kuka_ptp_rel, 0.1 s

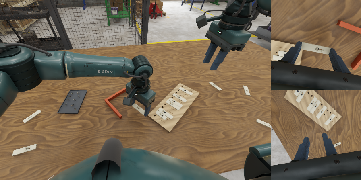R joints 113 67 -95 104 -77 103 130, 421 -338 244, 0 0 -100, 100 -3 0, 34. L joints 91 0 -103 85 -88 77 -148, 405 -81 55, 0 0 -100, 79 61 0, 72. Torso joints 313. Base. Camera 109 -13 482, 68 -12 -72, -17 -99 0

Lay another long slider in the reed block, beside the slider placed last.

R: PTP_REL {A1 0.01, A2 -0.06, A3 0.00, A4 0.00, A5 0.01, A6 0.01, A7 0.06}
L: PTP_REL {A1 0.00, A2 0.06, A3 0.00, A4 0.05, A5 -0.01, A6 -0.02, A7 -0.01}
L: GRIP(67.7)
SET_base({forward 0.1, left -13.1, turn_left 0.00})
